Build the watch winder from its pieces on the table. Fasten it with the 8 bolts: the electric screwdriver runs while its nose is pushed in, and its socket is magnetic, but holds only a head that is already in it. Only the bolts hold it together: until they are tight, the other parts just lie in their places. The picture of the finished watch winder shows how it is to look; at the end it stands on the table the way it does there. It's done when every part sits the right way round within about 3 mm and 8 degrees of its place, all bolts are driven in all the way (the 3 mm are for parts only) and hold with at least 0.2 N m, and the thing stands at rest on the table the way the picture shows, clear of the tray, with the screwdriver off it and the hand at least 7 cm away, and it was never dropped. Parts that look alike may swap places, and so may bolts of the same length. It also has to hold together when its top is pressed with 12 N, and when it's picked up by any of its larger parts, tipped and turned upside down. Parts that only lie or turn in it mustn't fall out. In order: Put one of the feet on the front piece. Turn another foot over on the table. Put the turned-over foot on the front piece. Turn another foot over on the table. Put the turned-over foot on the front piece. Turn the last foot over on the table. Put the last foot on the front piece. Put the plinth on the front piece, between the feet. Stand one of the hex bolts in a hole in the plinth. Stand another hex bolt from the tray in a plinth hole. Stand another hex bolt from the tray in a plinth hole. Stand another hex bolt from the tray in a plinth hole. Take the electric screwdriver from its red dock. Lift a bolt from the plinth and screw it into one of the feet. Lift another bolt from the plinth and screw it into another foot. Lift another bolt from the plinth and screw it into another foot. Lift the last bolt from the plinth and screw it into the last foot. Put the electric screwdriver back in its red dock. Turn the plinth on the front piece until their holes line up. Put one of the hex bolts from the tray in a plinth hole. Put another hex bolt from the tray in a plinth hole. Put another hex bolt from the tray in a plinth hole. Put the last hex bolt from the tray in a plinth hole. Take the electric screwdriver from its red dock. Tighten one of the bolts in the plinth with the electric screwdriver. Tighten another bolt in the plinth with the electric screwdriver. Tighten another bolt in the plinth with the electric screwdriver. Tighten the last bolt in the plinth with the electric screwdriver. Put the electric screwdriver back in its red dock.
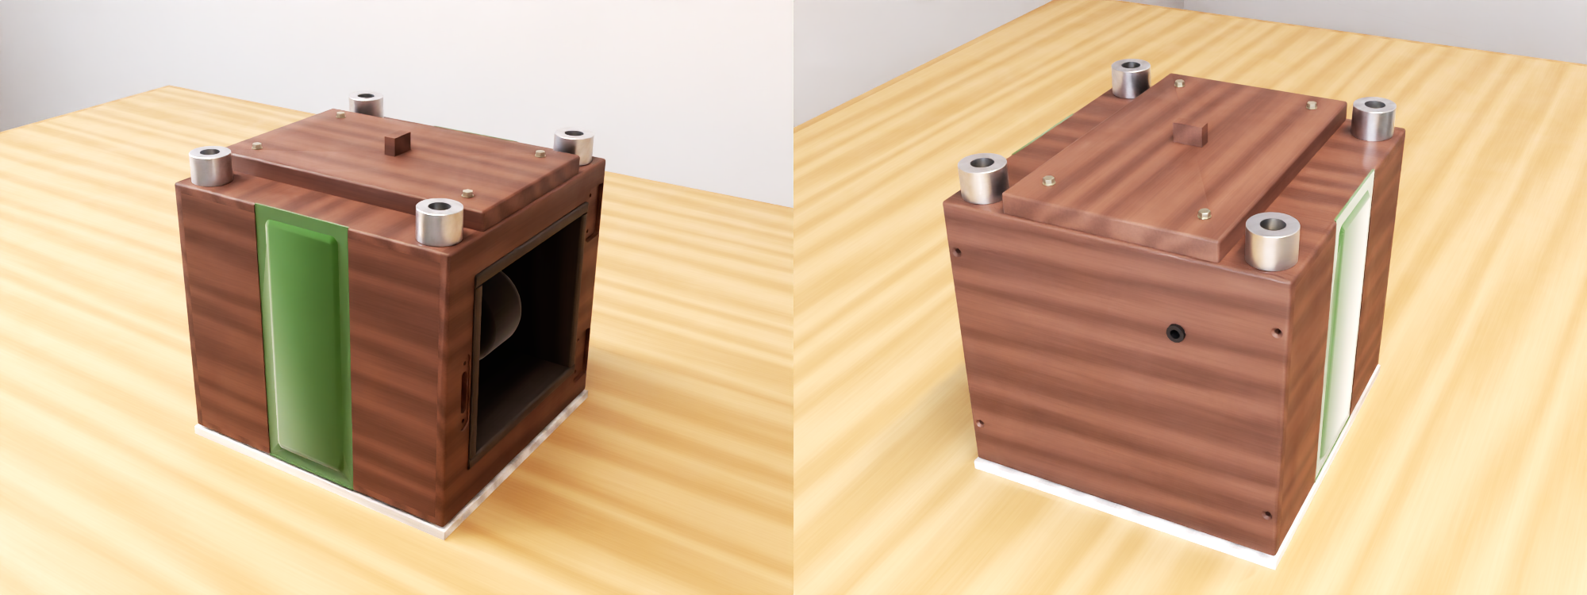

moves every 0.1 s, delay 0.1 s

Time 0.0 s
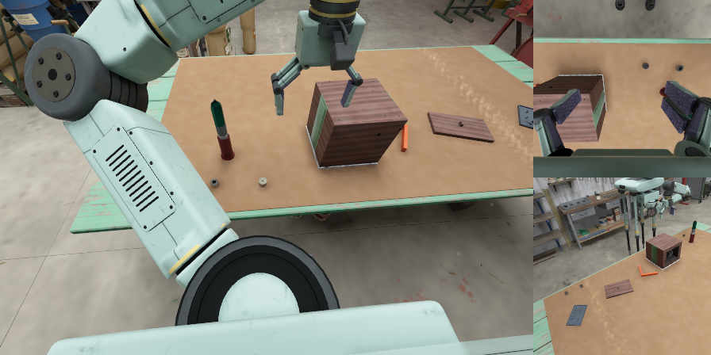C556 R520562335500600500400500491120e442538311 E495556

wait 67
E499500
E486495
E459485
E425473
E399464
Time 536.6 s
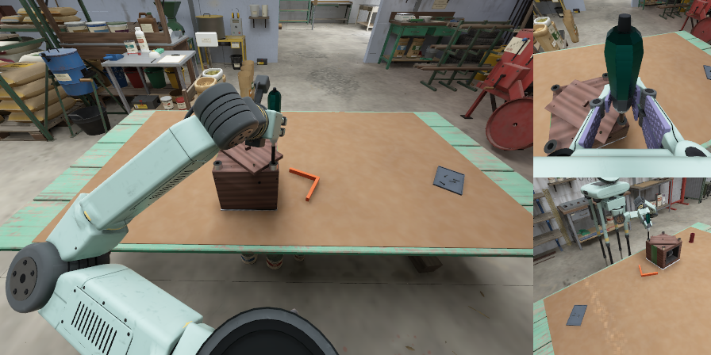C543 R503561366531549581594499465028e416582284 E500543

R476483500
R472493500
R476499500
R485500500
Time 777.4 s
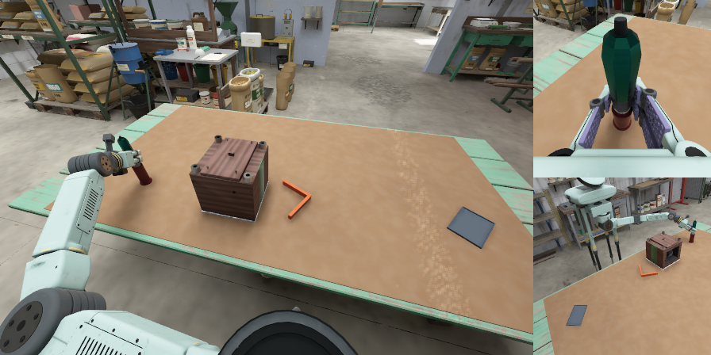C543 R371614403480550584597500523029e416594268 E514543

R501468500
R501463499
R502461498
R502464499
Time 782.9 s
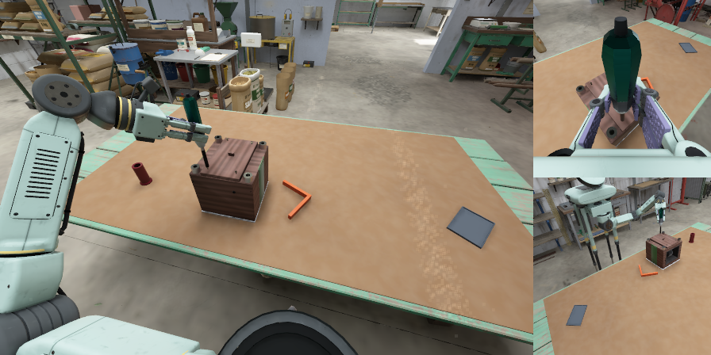C543 R455565365570551550558501419029e414588262 E514543

hold
R501503500
R501504500
R501504500
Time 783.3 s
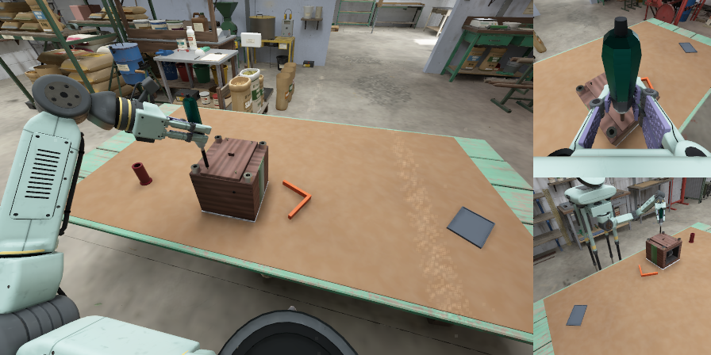C543 R455566365570551550558501419029e414588262 E514543

hold
hold
hold
hold
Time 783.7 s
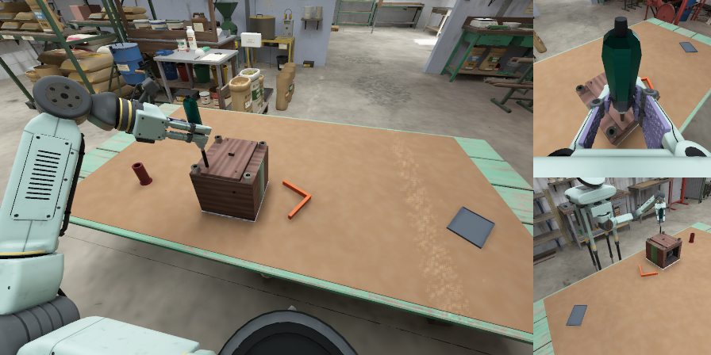C543 R455566365570551550558501419029e414588261 E514543

R500502501
R500499500
R501499500500500500500
hold
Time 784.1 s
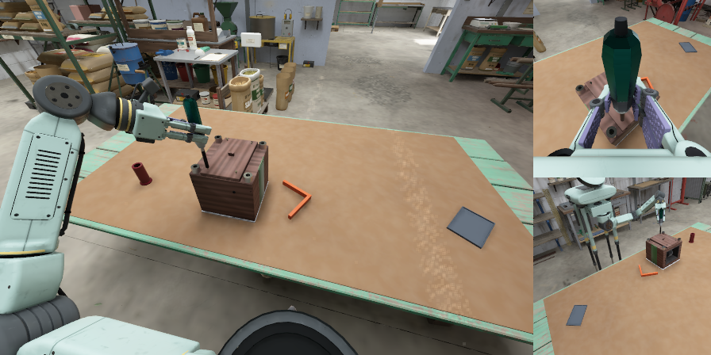C543 R455566365570551550558501418029e414588261 E514543

R500499500
hold
hold
hold
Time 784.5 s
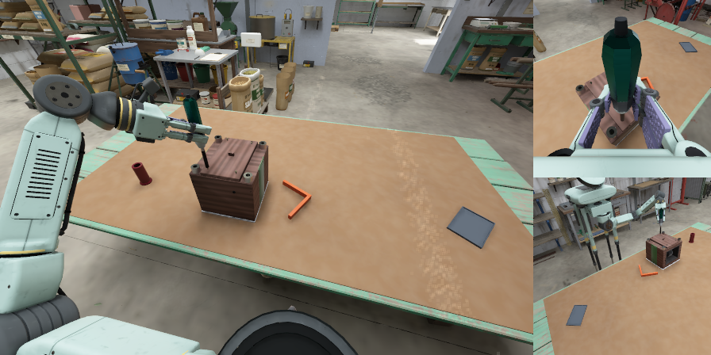C543 R455566365570551550558501418029e414588261 E514543

R500500500
R501502500
R501505500
R501507500
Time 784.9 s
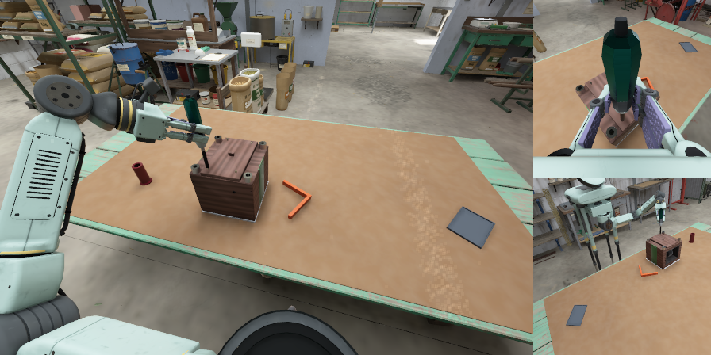C543 R455566365570551550558501419029e414588262 E514543

hold
hold
R500505501
hold
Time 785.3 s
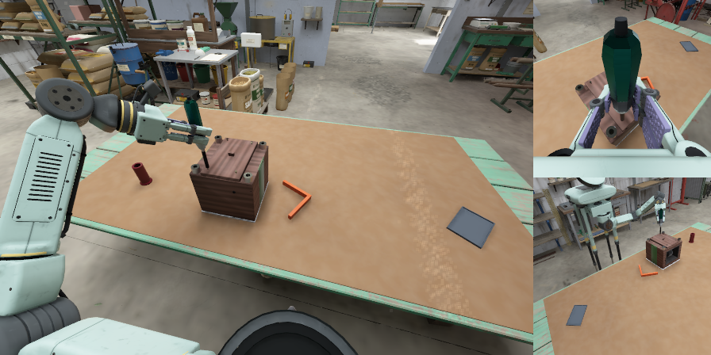C543 R455567365570551550558501419029e414589261 E514543

R501505501
R501505501
hold
R501505501
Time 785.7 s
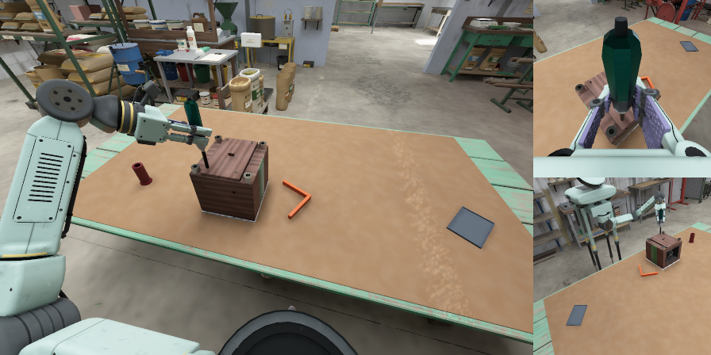C543 R455567365570551551558501419029e414589261 E514543

hold
R501506501
hold
hold
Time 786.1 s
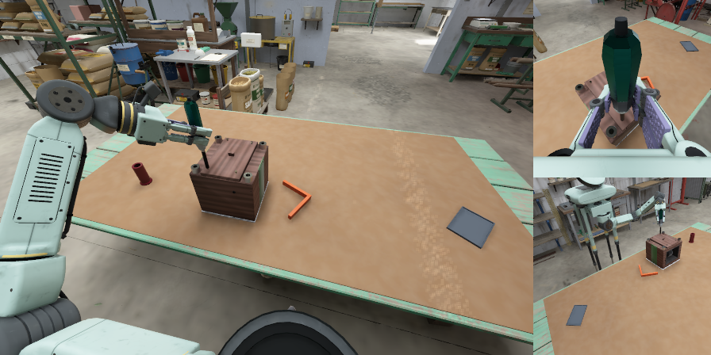C543 R455567365570551551558502419029e414589261 E514543

hold
hold
hold
hold
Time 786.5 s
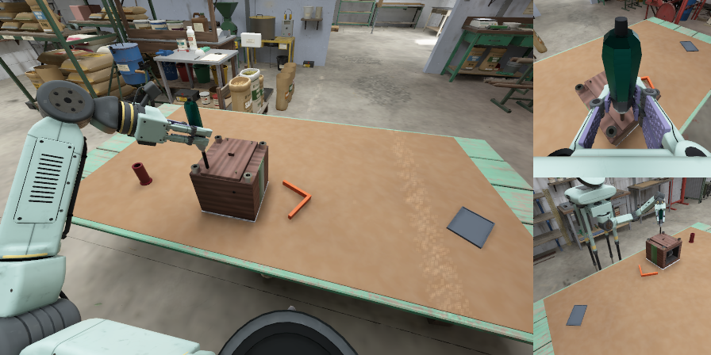C543 R455568365570551551558502419029e414590261 E514543

R501506501
hold
hold
hold
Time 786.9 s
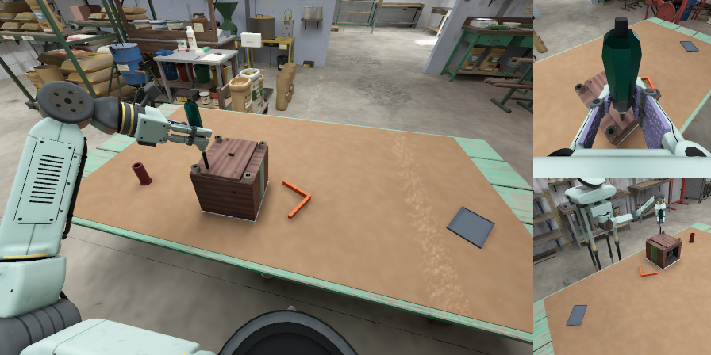C543 R455568365570551551558502419029e414590261 E514543

hold
hold
hold
R501506501
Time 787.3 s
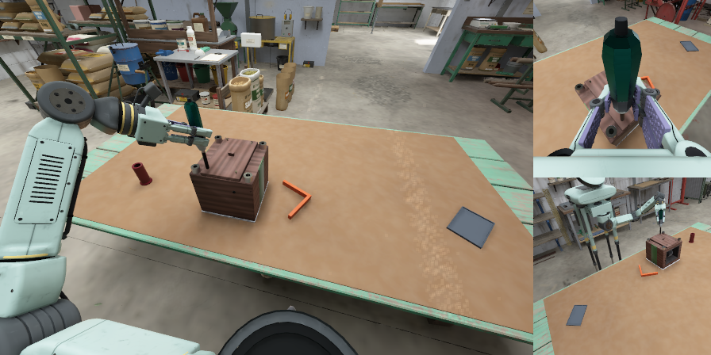C543 R455568365570551551558502419029e414590261 E514543

hold
hold
hold
hold
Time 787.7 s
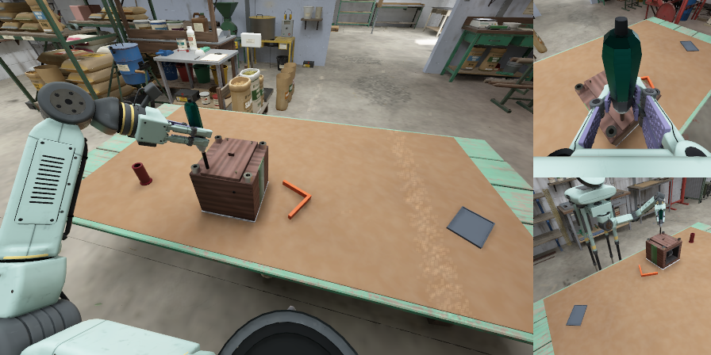C543 R455568365570551551558502419029e414590261 E514543

hold
R501506501
hold
hold
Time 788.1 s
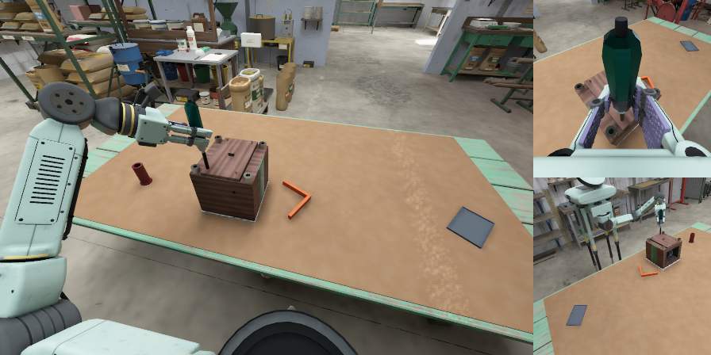C543 R455568365570551551558502419029e414590261 E514543

hold
hold
hold
R501506501
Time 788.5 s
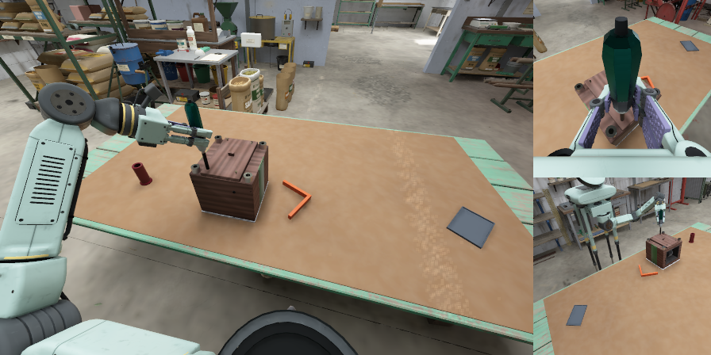C543 R455568365570551551558502419029e414590261 E514543

hold
hold
hold
hold
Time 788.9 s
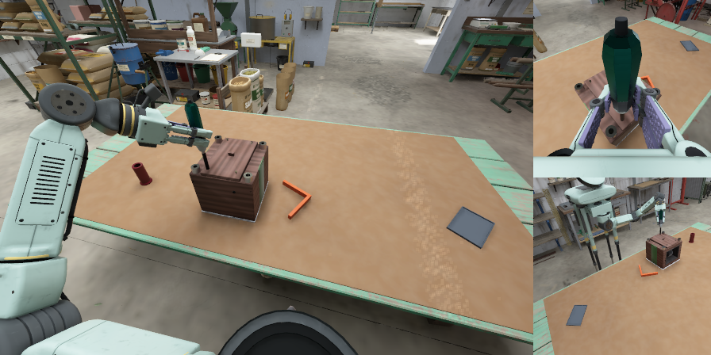C543 R455569365570551551558502419029e414590261 E514543

R501506501
hold
hold
hold
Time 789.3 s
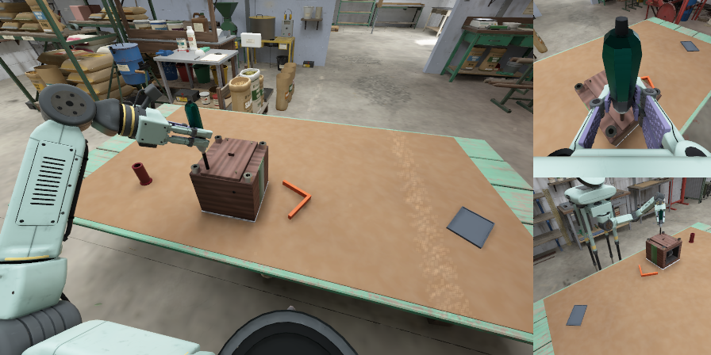C543 R455569365570551551558502419029e414591261 E514543

hold
hold
hold
hold
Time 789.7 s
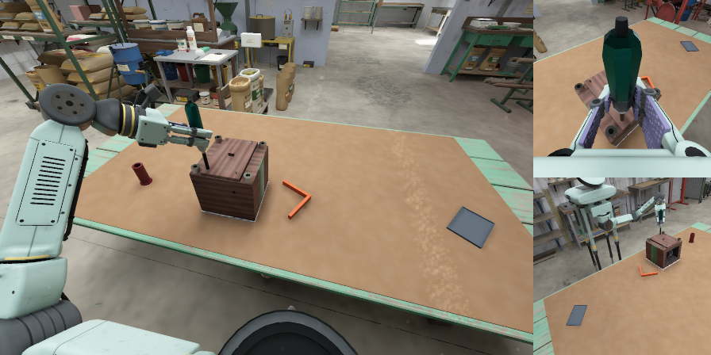C543 R455569365570551551558502419029e414591261 E514543

hold
hold
hold
Re510531523
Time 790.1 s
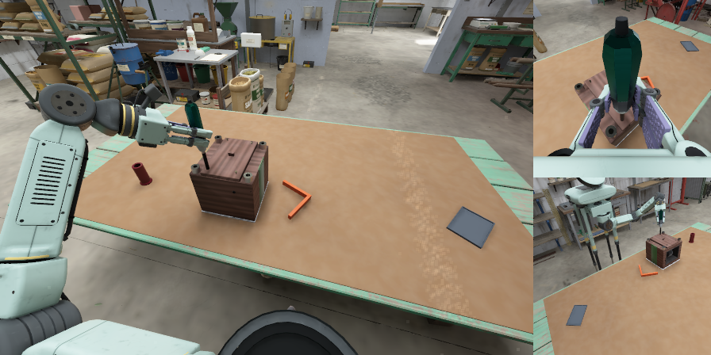C543 R455569365570551551558502419029e414591261 E514543

hold
hold
hold
hold
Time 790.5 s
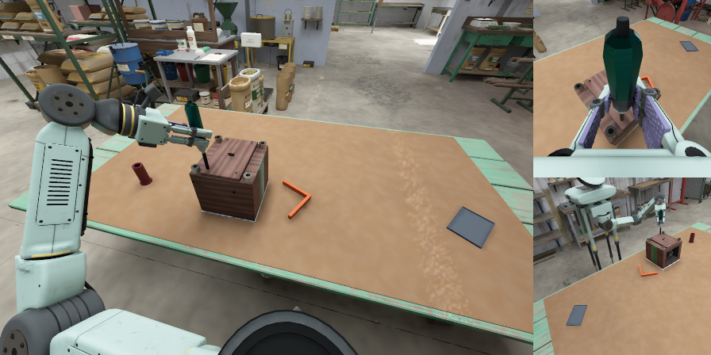C543 R455569365570551551558501419029e416597267 E514543

hold
hold
hold
hold
